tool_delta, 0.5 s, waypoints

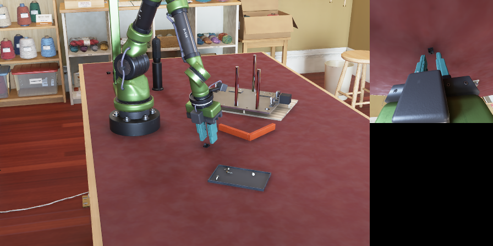R 64 588 1358, 15 97 21, -81 0 58, 26. Camera 617, 0 37 93, 100 1 0

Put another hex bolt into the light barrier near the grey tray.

R453434452519470556485
